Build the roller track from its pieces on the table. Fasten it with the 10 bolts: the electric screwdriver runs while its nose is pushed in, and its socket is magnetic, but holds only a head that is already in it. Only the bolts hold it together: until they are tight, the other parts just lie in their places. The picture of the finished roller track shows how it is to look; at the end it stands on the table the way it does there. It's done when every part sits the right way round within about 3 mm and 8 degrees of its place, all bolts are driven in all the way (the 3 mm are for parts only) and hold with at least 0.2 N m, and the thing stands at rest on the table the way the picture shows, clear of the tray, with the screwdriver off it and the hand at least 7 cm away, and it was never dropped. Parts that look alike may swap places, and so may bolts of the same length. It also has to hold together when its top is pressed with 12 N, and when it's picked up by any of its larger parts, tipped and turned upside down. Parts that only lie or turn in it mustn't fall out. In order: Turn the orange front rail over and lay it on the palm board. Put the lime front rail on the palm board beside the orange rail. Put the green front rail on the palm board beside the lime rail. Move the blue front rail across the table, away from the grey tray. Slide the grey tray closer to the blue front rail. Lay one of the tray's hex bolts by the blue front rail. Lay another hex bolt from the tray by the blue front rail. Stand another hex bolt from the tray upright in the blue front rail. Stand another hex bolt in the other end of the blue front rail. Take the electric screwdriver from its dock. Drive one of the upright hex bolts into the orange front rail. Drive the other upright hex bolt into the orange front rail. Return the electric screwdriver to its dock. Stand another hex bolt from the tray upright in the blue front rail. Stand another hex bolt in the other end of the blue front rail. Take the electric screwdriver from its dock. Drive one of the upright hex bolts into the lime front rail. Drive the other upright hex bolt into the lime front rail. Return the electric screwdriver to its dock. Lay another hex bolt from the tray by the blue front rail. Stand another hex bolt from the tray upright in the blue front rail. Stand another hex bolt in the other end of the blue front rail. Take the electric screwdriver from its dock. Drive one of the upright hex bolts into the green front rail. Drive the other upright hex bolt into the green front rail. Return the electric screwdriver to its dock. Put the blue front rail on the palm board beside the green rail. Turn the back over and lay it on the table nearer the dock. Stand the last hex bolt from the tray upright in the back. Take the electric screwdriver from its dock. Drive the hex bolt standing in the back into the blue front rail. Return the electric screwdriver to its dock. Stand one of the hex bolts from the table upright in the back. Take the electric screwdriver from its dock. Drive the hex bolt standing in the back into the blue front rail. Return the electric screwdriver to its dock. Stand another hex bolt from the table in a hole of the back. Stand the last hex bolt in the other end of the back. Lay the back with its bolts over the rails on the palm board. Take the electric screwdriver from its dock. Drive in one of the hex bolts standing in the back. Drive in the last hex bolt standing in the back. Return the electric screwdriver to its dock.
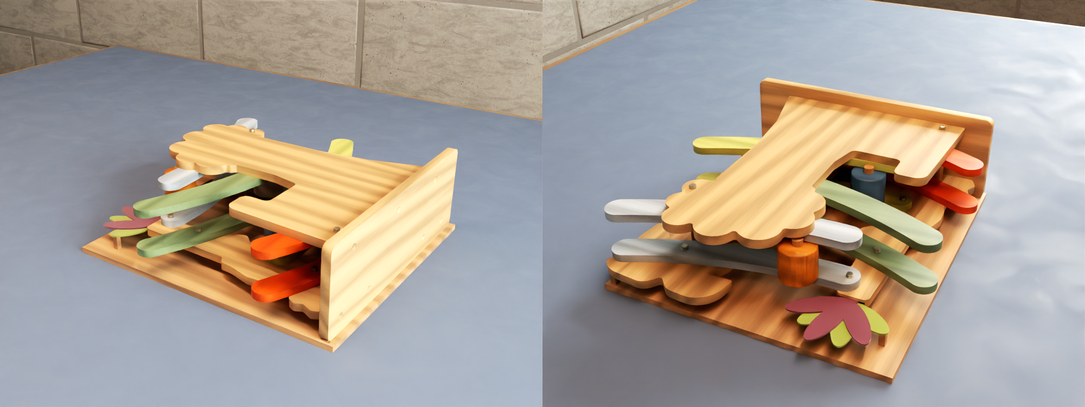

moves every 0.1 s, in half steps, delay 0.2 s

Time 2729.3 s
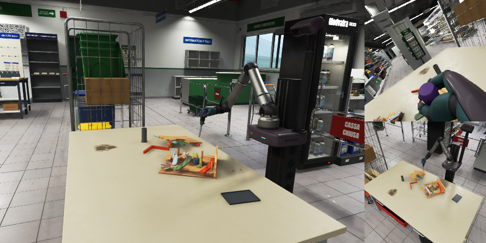C513 R540588703458534416409488540003t516539623i523557624m507557624r490543556l478541551e621503706

Rt501509497
hold
hold
Rt501508497i499496499
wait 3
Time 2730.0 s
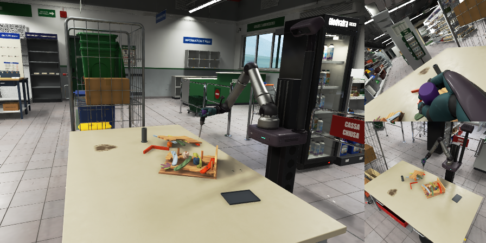C513 R540588703458534416409488540002t516540623i523557624m507557624r490543556l478541551e621503706

hold
hold
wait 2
Rt500507498
hold
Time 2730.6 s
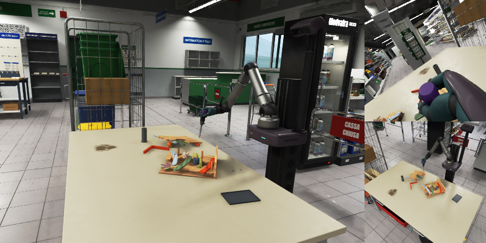C513 R540588703458534416409488540002t516540623i523558624m507557624r490543556l478541551e621503706

hold
hold
hold
hold
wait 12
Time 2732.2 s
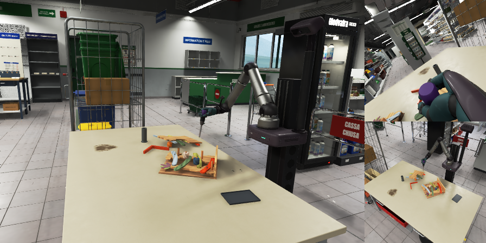C513 R540588703458534416409488540002t516540623i523557624m507557624r490543556l478541551e621503706

hold
hold
hold
hold
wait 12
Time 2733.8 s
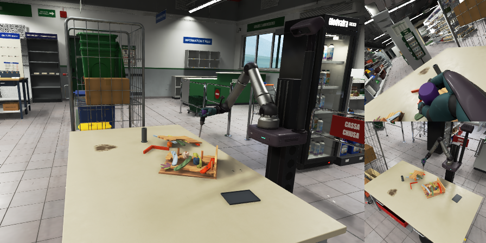C513 R540588703458534416409488540002t516540623i523557624m507557624r490543556l478541551e621503706

hold
hold
hold
hold
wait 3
